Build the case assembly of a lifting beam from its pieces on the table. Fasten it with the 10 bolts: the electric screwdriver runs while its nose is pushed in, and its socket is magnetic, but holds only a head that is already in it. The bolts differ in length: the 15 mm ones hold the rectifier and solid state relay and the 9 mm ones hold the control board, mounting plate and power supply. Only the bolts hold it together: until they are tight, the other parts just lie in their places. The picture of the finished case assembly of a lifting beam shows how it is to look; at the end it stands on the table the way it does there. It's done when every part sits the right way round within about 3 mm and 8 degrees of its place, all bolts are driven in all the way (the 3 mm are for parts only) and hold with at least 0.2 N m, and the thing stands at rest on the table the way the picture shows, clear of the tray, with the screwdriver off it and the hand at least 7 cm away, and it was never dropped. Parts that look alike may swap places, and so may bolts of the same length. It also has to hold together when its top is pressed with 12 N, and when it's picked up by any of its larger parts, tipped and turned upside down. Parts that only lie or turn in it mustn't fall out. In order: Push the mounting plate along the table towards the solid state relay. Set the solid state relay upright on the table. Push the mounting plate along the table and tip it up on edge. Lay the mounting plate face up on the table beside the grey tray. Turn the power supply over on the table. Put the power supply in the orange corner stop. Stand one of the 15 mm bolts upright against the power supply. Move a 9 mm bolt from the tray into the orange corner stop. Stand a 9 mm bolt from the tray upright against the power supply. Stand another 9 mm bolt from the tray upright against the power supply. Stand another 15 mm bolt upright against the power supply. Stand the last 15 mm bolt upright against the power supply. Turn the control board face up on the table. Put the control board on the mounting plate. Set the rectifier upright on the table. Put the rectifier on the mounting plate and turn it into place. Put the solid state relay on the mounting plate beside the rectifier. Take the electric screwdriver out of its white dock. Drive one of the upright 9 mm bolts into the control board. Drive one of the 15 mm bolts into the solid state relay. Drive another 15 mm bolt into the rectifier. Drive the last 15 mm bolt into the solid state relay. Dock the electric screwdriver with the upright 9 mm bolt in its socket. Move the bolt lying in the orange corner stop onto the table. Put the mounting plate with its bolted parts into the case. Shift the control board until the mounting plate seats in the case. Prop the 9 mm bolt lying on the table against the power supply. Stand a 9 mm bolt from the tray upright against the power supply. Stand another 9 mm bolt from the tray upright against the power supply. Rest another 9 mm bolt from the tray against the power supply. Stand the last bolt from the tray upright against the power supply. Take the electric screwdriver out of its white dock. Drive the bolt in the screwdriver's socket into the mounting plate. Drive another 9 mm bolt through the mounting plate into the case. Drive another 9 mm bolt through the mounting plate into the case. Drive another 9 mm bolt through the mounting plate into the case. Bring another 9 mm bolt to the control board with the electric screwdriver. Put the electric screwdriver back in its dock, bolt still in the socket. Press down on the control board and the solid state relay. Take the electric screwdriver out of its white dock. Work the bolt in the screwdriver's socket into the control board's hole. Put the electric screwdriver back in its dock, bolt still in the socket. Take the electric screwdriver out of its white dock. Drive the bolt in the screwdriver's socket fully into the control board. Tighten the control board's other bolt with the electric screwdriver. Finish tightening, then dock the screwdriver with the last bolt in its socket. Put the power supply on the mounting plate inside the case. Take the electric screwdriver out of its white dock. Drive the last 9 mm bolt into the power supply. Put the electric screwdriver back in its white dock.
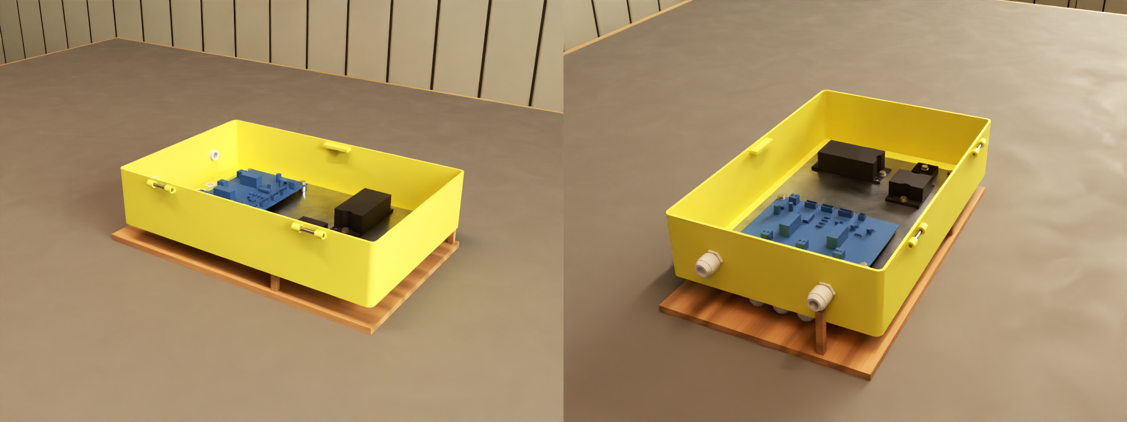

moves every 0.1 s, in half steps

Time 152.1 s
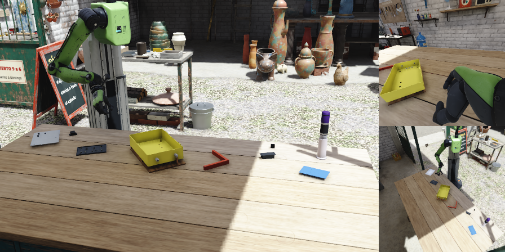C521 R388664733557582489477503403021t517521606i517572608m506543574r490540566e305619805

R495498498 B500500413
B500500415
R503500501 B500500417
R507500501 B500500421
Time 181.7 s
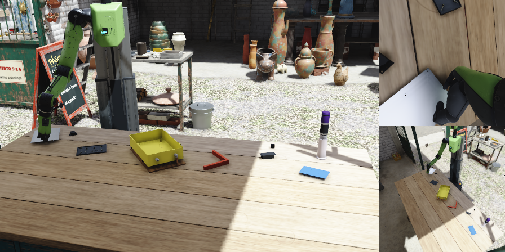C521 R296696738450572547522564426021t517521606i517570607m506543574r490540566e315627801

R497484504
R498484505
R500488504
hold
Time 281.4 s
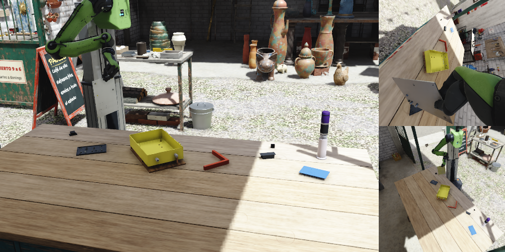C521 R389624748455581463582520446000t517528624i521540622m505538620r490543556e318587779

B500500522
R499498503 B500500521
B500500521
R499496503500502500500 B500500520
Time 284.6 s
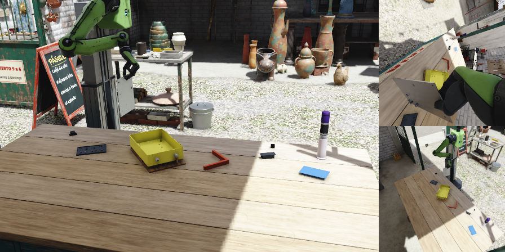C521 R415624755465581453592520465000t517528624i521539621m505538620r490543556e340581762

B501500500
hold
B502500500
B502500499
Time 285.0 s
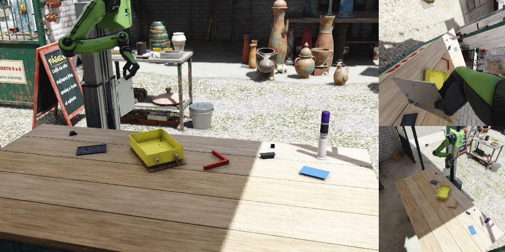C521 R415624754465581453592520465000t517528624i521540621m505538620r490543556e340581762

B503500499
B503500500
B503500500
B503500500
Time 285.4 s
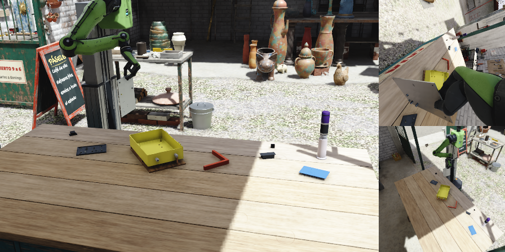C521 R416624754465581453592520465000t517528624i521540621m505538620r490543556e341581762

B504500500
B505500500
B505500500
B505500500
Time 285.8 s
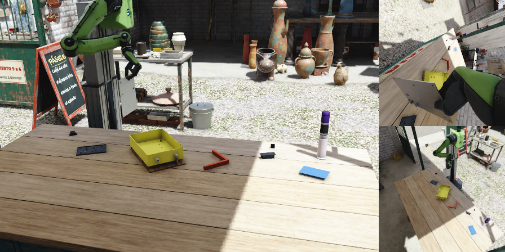C521 R418624754465581453592520465000t517528624i521540621m505538620r490543556e343581761

B506500500
B507500500
B507500500
B507500500
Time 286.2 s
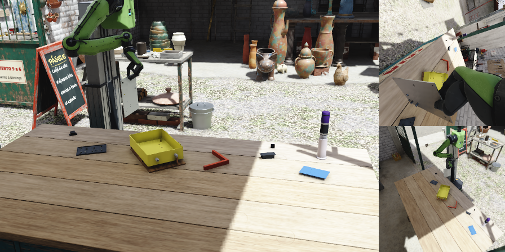C521 R421624753465581453592520465000t517528624i521540621m505538620r490543556e345581760

B507500500
B507500500
B508500500
B509500500
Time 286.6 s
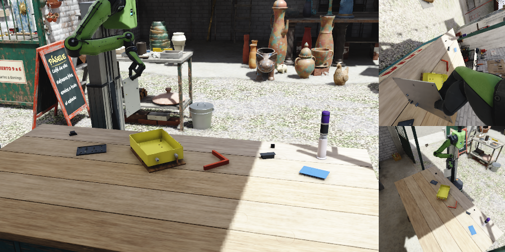C521 R423624752465581453592520465000t517528624i521540621m505538620r490543556e348581759

B509500500
B509500500
B510500500
R499496503 B510500500
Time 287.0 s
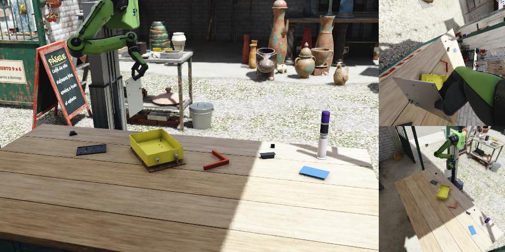C521 R427624751465581453592520465000t517528624i521540621m505538620r490543556e352581758

B510500500
B511500500
B511500500
B511500500
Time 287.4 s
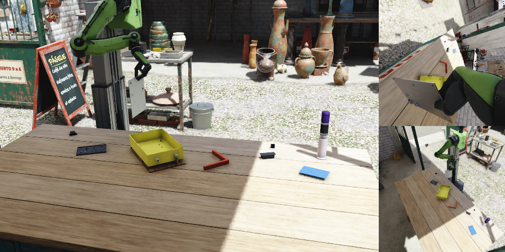C521 R432624750465581453592520465000t517528624i521539621m505538620r490543556e356580757

B512500500
B512500500
B512500500
B512500500
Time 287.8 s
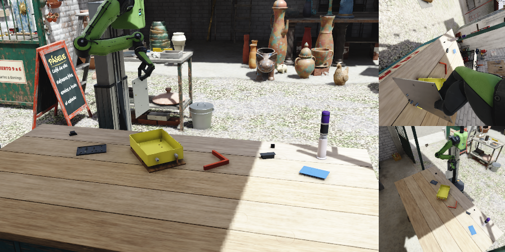C521 R436624748465581453592520465000t517528624i521539621m505538620r490543556e361580756

B513500500
B514500500
B514500500
B514500500
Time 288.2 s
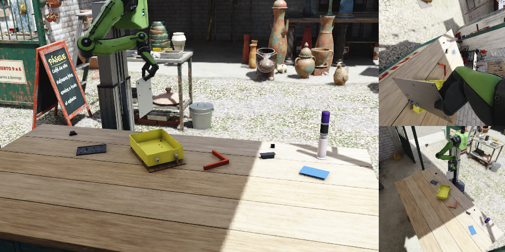C521 R442624747465581453592520465000t517528624i521540621m505538620r490543556e366580754

B514500500
B514500500
B515500500
B515500500
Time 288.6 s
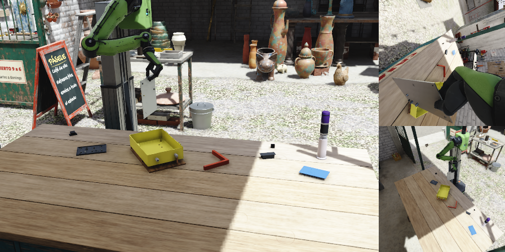C521 R447624745465581453592520465000t517528624i521539621m505538620r490543556e372580752

B515500500
B515500500
B516500500
B516500500
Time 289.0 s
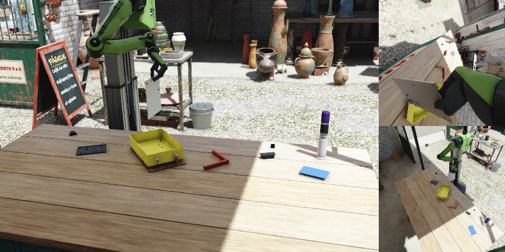C521 R454624743465581453592520465000t517528624i521539621m505538620r490543556e378580751

B516500500
B517500500
B517500500
B517500500
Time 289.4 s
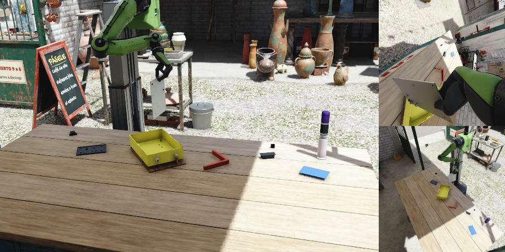C521 R460624741465581453592520465000t517528624i521539621m505538620r490543556e385580749

B517500500
B517500499
B517500499
B517500500
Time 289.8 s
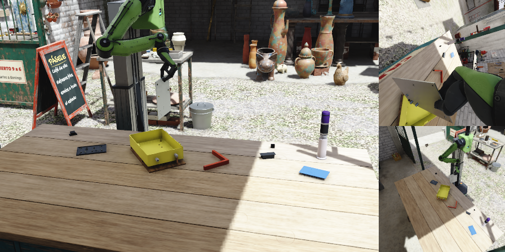C521 R467624739465581453592520465000t517528624i521539621m505538620r490543556e391580747

B518500500
B518500500
B518500500
B518500500
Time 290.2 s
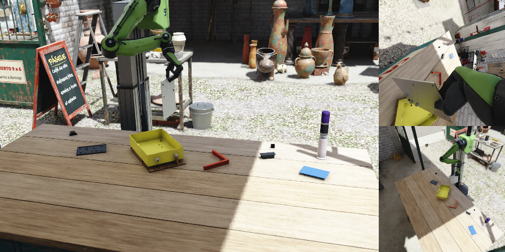C521 R474624737465581453592520465000t517528624i521539621m505538620r490543556e398580745

B518500500
B518500500
B518500500
B519500500
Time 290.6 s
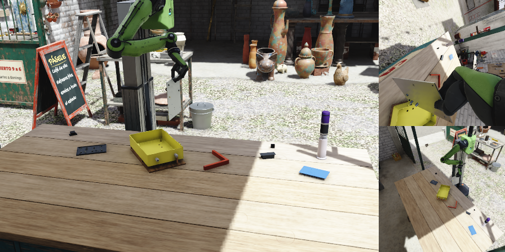C521 R481624735465581453592520465000t517528624i521539621m505538620r490543556e406580743

B519500500
B519500500
B518500500
B518500500
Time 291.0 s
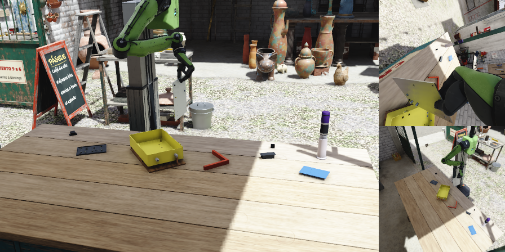C521 R489624733465581453592520465000t517528624i521539621m505538620r490543556e413580740

B519500500
B519500500
B519500500
B519500500
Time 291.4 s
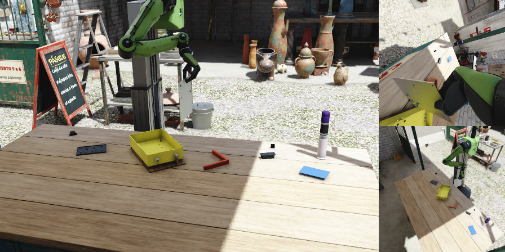C521 R496624731465581453592520465000t517528624i521539621m505538620r490543556e420580738

B519500500
B519500500
B519500500
B519500500
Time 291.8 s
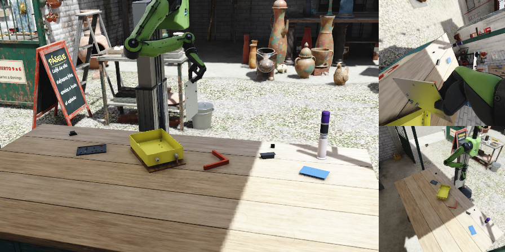C521 R504624728465581453592520465000t517528624i521539621m505538620r490543556e428580736

B518500500
B518500500
B519500500
B519500500
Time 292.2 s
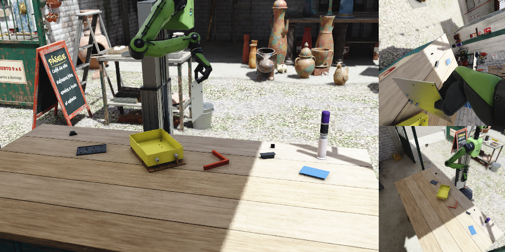C521 R511624726465581453592520465000t517528624i521539621m505538620r490543556e435580734

B519500500
B518500500
B518500500
B518500500
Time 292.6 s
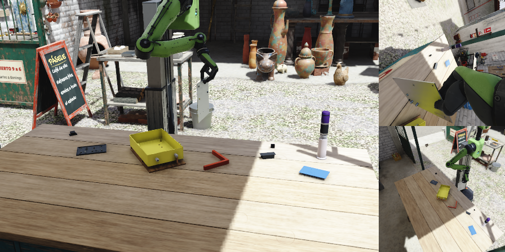C521 R519624724465581453592520465000t517528624i521539621m505538620r490543556e443580732

B519500499
B519500499
B518500500
B517500500
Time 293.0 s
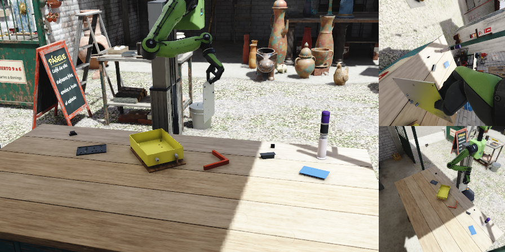C521 R526624722464581453592520465000t517528624i521539621m505538620r490543556e450580730

B517500500
B518500500
B518500500
B517500500
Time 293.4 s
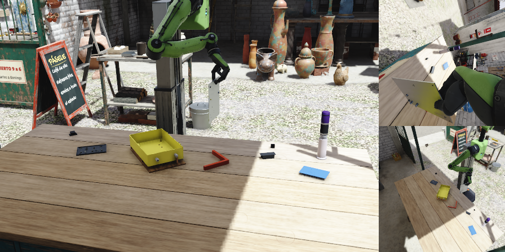C521 R533624720464581453592520465000t517528624i521539621m505538620r490543556e457580728

B517500500
B517500500
B517500500
B516500500
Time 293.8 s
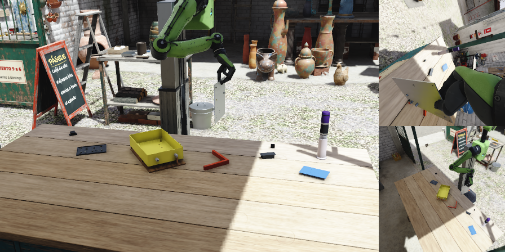C521 R539624718464581453592520465000t517528624i521539621m505538620r490543556e464580726

B516500500
B516500500
B516500500
B516500500
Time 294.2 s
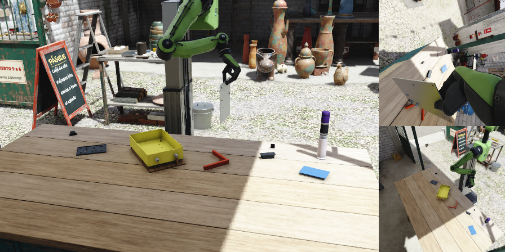C521 R546624716464581453592520465000t517528624i521539621m505538620r490543556e470580724

B515500500
B515500500
B515500500
B515500500
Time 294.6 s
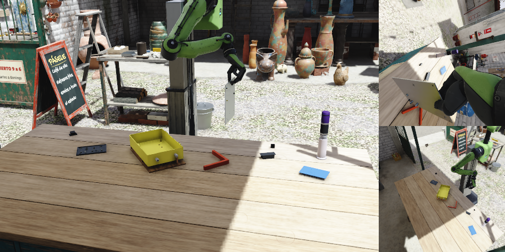C521 R552624714464581453592520465000t517528624i521539621m505538620r490543556e476580722

B514500500
B514500500
B514500500
B513500500
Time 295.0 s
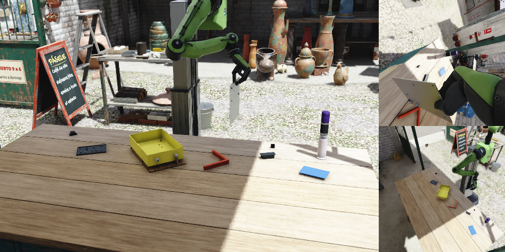C521 R557624713464581453592520465000t517528624i521539621m505538620r490543556e482580720

B513500500
B513500500
B513500500
B512500500
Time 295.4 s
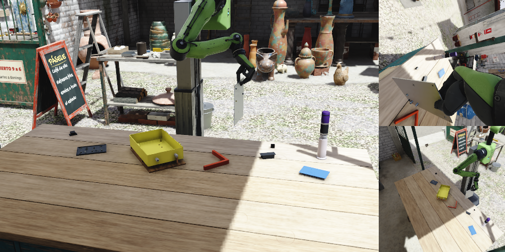C521 R562624711464581453592520465000t517528624i521539621m505538620r490543556e487580719

B512500500
B511500500
B511500500
B511500500
